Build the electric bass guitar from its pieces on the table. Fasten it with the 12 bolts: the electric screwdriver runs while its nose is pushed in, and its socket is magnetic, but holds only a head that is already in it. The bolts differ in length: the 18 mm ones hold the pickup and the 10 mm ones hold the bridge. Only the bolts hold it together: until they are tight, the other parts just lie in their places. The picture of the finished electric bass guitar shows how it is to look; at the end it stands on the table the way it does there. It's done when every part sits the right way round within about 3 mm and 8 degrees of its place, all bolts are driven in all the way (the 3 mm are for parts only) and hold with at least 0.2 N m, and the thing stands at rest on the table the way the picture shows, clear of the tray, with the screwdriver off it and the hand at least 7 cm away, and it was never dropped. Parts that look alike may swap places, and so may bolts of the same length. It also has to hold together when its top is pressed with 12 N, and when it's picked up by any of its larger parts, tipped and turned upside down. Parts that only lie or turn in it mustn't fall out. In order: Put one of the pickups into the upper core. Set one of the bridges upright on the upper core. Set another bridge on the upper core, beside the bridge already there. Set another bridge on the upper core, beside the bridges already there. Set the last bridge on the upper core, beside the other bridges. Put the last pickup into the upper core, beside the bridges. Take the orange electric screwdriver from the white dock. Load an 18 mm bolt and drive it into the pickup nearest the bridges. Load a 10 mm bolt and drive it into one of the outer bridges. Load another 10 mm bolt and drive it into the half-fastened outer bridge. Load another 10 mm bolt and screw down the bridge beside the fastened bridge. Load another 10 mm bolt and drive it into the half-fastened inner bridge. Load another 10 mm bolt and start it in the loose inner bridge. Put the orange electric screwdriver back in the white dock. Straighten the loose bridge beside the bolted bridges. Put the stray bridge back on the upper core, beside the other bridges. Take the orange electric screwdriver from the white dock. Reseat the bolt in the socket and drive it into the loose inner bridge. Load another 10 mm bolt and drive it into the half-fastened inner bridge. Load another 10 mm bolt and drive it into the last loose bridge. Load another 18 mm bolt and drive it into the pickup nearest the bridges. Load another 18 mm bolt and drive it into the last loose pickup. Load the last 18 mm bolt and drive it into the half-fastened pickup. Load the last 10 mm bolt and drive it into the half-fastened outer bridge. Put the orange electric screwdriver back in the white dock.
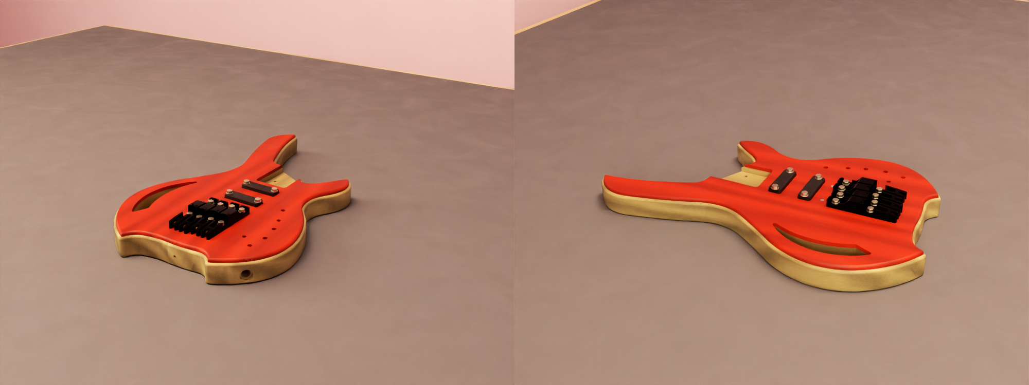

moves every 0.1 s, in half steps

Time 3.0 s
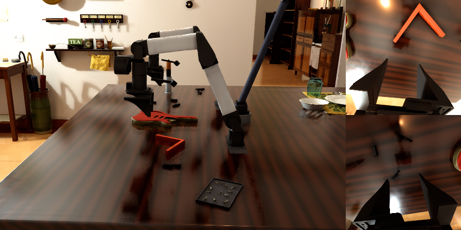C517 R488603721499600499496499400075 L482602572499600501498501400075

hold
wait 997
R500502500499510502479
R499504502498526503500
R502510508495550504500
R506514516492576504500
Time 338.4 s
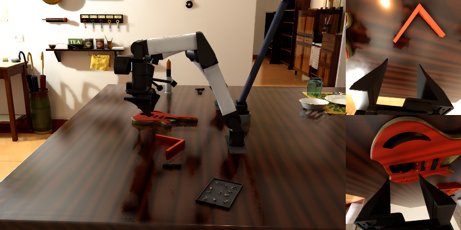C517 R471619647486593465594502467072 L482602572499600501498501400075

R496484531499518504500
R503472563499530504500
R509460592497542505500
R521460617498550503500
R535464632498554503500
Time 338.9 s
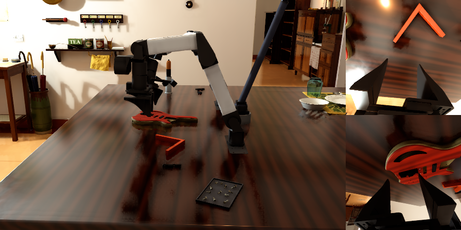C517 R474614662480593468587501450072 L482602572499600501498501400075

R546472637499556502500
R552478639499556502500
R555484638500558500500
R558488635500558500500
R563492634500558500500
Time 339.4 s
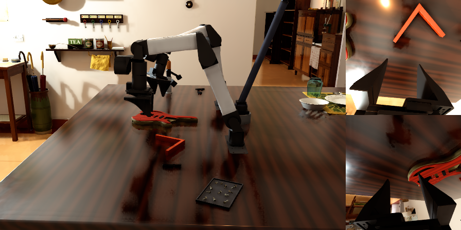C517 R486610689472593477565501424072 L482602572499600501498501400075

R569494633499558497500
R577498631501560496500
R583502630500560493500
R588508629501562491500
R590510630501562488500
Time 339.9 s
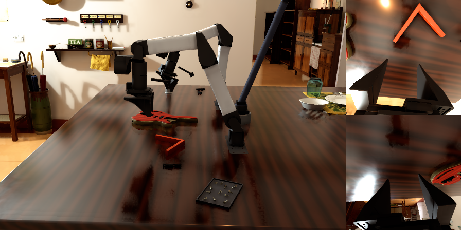C517 R500610715467594489532500405072 L482602572499600501498501400075

R586512628502564487500
R582512627500564486500
R578512627500566486500
R575510627499568484500
R572506628499568484500
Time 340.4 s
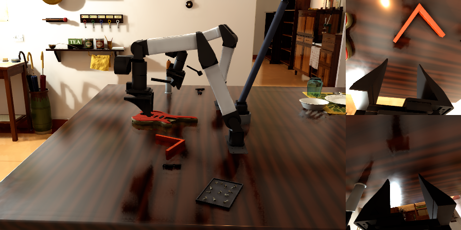C517 R514612740472596502489499401072 L482602572499600501498501400075

R571504629497568483500
R568500630495568482500
R568498630494566484500
R565498630493566483500
R564498629490564483500
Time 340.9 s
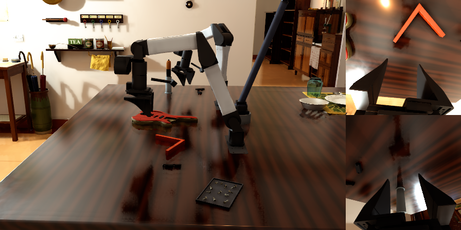C517 R525612764482598509451499413072 L482602572499600501498501400075

R563502631488564482500
R565506630487562484500
R566512629485562483500
R569516626484560484500
R568518620483558486500
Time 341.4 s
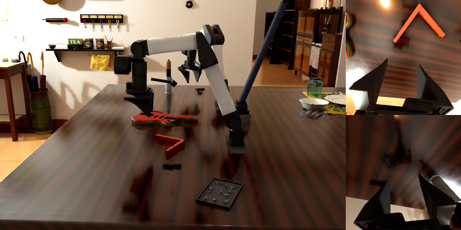C517 R537614794494600508419500442072 L482602572499600501498501400075

R570522614483558486500
R569530608483556486500
R564540600485550490500
R553546581488540492500
R540546562493528495500
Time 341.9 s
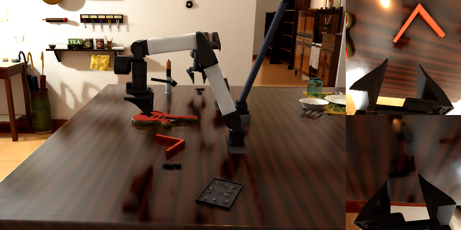C517 R548621817500600503405501469072 L482602572499600501498501400075

R525538534498518496500
R513528516
R507516505
hold
hold
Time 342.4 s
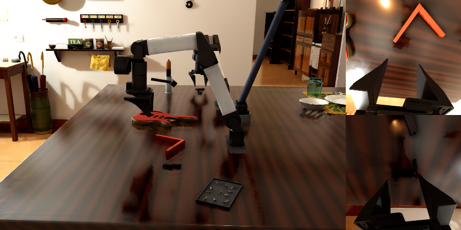C517 R550625819502600502403502474072 L482602572499600501498501400075

hold
R501504503
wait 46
R499506504
R497510508
R496516509
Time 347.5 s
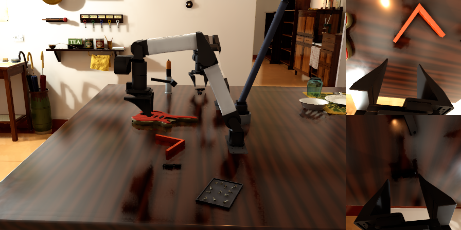C517 R550625820502600502403502474072 L482602572499600501498501400075

R495520507
R497522505
R499524502
R501524503
R501522503
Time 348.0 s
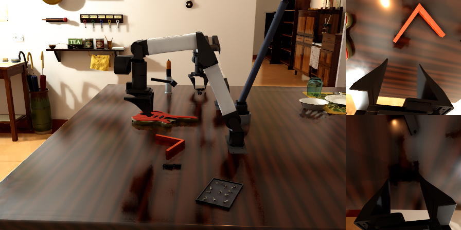C517 R550629819502600501403502474072 L482602572499600501498501400075

R502516504
R502510504
hold
R502502504502502501503
hold
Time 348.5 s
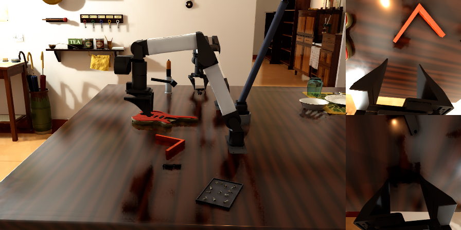C517 R550630819501600501403502475075 L482602572499600501498501400075

hold
R501502503501500498500
hold
hold
R502502504
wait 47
R503500502498500499500
R504500501
R506500499
R507500497
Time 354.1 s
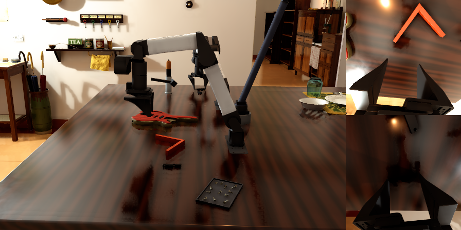C517 R550630820502600502403502475075 L482602572499600501498501400075

R505500496498500499496
hold
R504500498498500499496
hold
R504500498498498499496
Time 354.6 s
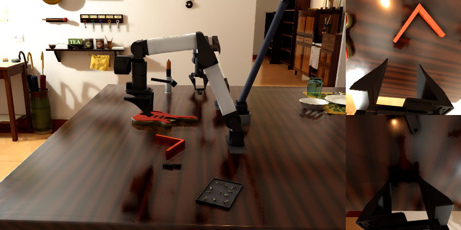C517 R550630820502600501403502475063 L482602572499600501498501400075

hold
R503502499498498499496
hold
hold
R502496497
R502488497498500499500
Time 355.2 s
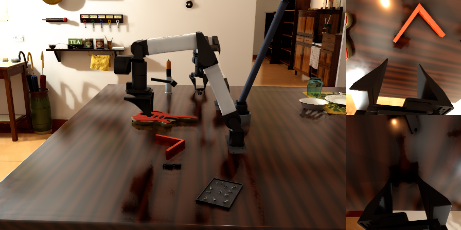C517 R550630820502600501403502475063 L482602572499600501498501400075

R502474494498510499500
R498458492498526499500
R497450491501552498500
R494450491504578501500
R492456497508600503500
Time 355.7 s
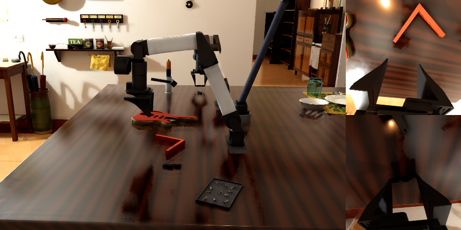C517 R550623820501600503400501495063 L482602572499600501498501400075

R490464508511616505500
R488476514511626505500
R490484515510630507500
R491494516508630506500
R496502517505630506500
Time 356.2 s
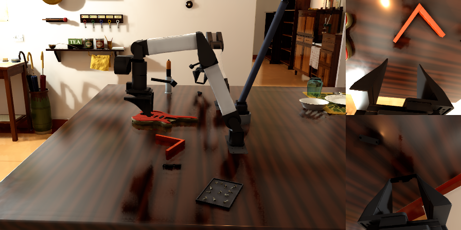C517 R549619819501600505415498553063 L482602572499600501498501400075

R499510516502626504500
R501518516501620503500
R502524511500600500500
R505528503498574499500
R505528503498550499500
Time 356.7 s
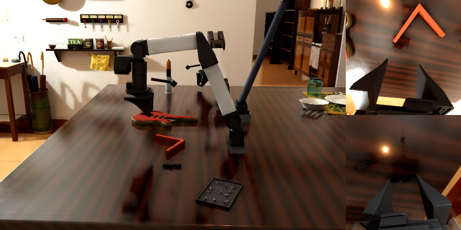C517 R550624819503600501466500594063 L482602572499600501498501400075

R504524505
R504516508
R502510508
hold
hold
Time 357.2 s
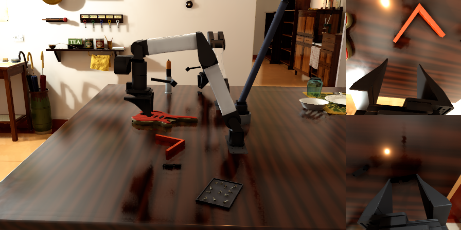C517 R550627819503600500474501597063 L482602572499600501498501400075

hold
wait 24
R502504504
R501512506
R501516506
R500520507
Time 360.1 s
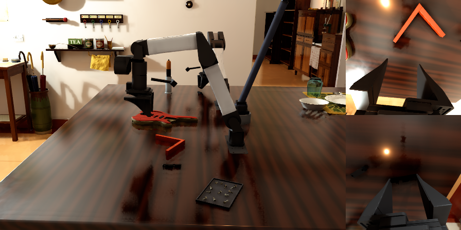C517 R550627819503600501474500597063 L482602572499600501498501400075

R501520506
R499518504
R501514503
R501510503503502499514
hold
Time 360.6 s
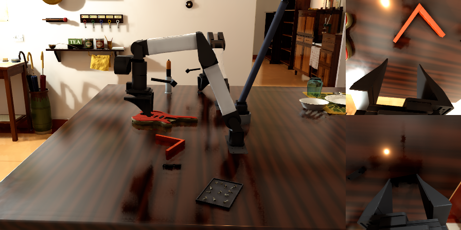C517 R550630819503600501474500597067 L482602572499600501498501400075

hold
hold
hold
R501494498
R501484491
R500468490
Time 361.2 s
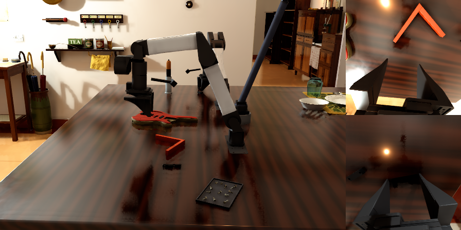C517 R550630818503600501474500597075 L482602572499600501498501400075

R499452494
R498452499
R499460502
R498474499
hold
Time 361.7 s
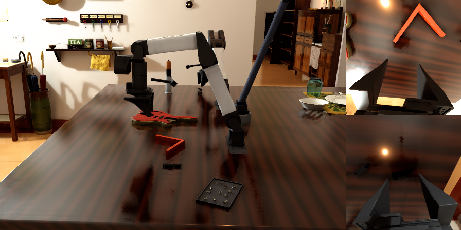C517 R549622820503600503474498597075 L482602572499600501498501400075

R500494493
hold
hold
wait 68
R498498496497498505500
R488494489489494519500
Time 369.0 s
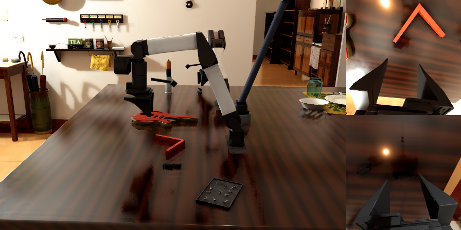C517 R549622819503600502475499597075 L482602572499600501498501400075

R478490482483490539500
R474488482477488562500
R476486486476488576500
R483488493480492581500
R488494499488496574500
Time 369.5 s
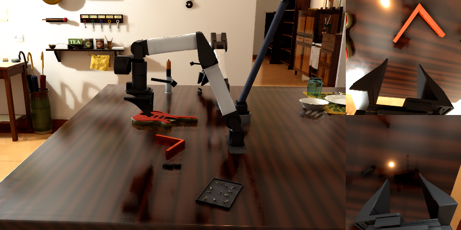C517 R549622819475596492473501596075 L482602572499600501498501400075

R494506501492500553500
R499516502
R496518502499500519500
R496518502
hold
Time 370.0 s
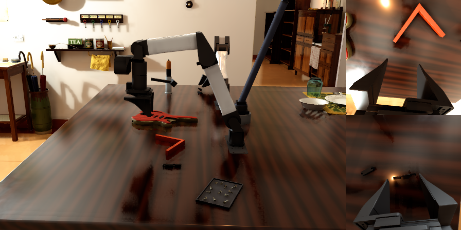C517 R550624819455588488474500597075 L482602572499600501498501400075

hold
hold
hold
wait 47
R497502501
R496506502
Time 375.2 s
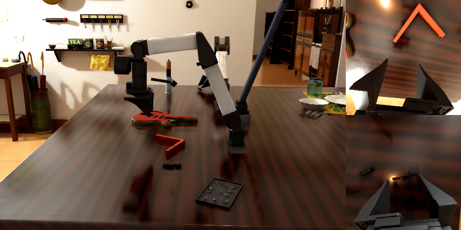C517 R550625819454588489474499596075 L482602572499600501498501400075

R495510504
R493514503
R493516503
R493514500
hold
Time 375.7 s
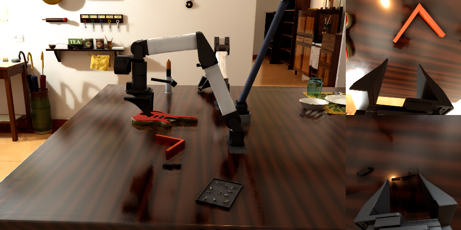C517 R549627819454588488473499596075 L482602572499600501498501400075

hold
hold
hold
hold
R496502502501500503500
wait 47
R498504503
R501508503
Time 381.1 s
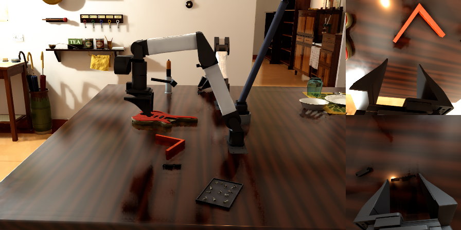C517 R549628819454588489473498596075 L482602572499600501498501400075

R503514502
R502514501
R501514498
hold
hold
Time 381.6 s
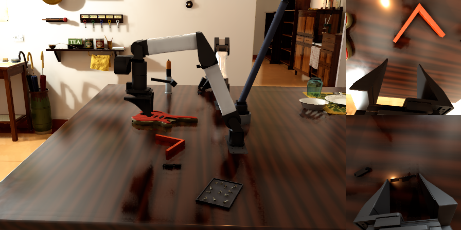C517 R549629819453587489474498597075 L482602572499600501498501400075

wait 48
R503506499501498498500
R500502500502498501500
R500500500
hold
R500500500502498501496
hold
hold
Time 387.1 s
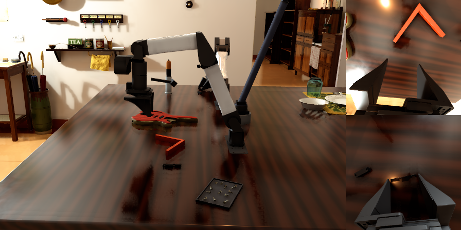C517 R549629819452587489474498597071 L482602572499600501498501400075

R499502502502498501496
hold
R499502502502500501496
hold
R499502502502500501496
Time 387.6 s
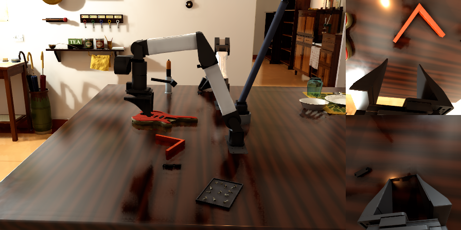C517 R549629819451587489474498597063 L482602572499600501498501400075

hold
R500502500500500500496
R500498500
R499492497
R504492498504500488500
R513496502505502465500
R522500508509506441500
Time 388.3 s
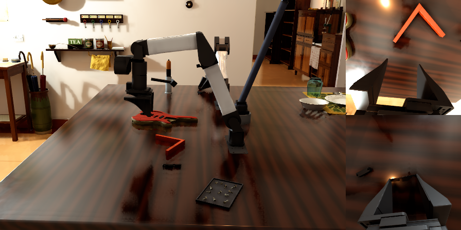C517 R549627818456589489473498596062 L482602572499600501498501400075

R528504512515508418500
R533504513519510406500
R536500515523510399500
R538496512524510395500
R539488507524508395500
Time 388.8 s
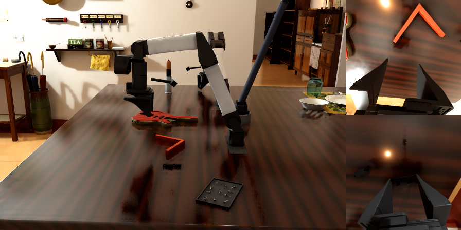C517 R549627818505600500473502596062 L482602572499600501498501400075

R538484505524508395500
R539484500524506395500
R534484500523506399500
R528484502523502407500
R517488504520500422500
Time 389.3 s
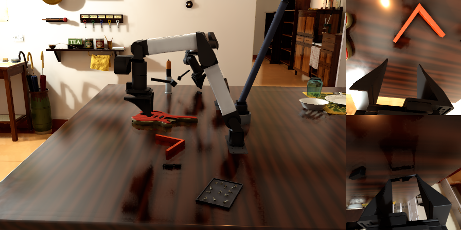C517 R549626818556582512473505596062 L482602572499600501498501400075

R508490503517498441500
R505492503512498462500
R506494502
R509494501505500486500
hold
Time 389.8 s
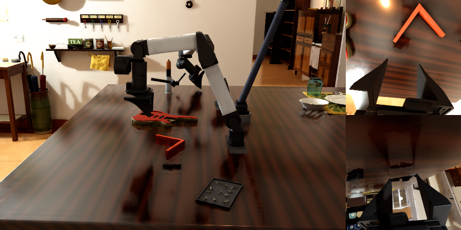C517 R549625818570569517473504596062 L482602572499600501498501400075

hold
hold
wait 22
R503502502
R501506506
R503514507
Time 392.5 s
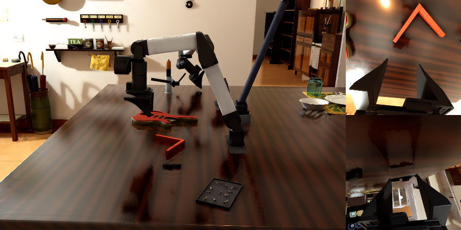C517 R549626819571568517473504596062 L482602572499600501498501400075

R503520507
R504522505
R504522505
R504516505
R504510505503500499514
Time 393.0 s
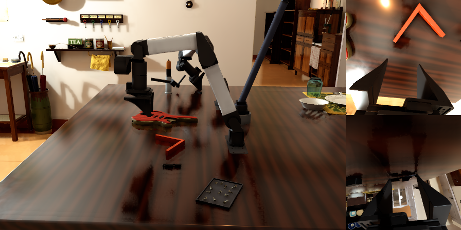C517 R550629819572568517473505596062 L482602572499600501498501400075

hold
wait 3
R499504512
R498496510
R490498510503500514500
R480502508497498532500
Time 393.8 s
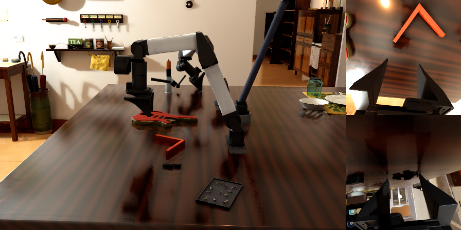C517 R550628818571568516473506596075 L482602572499600501498501400075

R477502508493496549500
R478500504488494562500
R485500504489494558500
R493498503491496548500
R494500501
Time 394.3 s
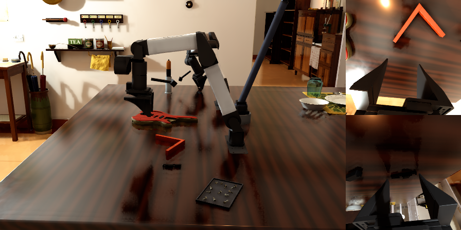C517 R551627819550586512472503596075 L482602572499600501498501400075

R493504500
R490504500
R492502502500498507500
hold
hold
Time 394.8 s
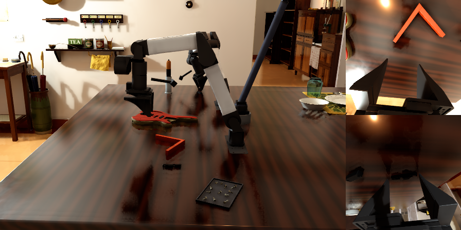C517 R550628818545589511471502596075 L482602572499600501498501400075

hold
R496498502
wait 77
R498500503
R497504505
R498508506
R497510505
R498512503
R499512502499498502496
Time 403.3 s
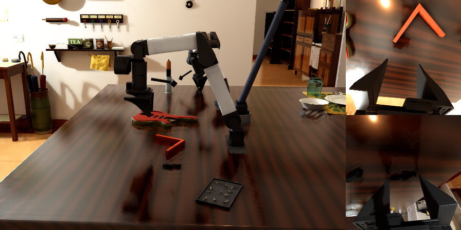C517 R550629819545589512471502596075 L482602572499600501498501400075

hold
R500508500499498502496
hold
R498504499499500502496
hold
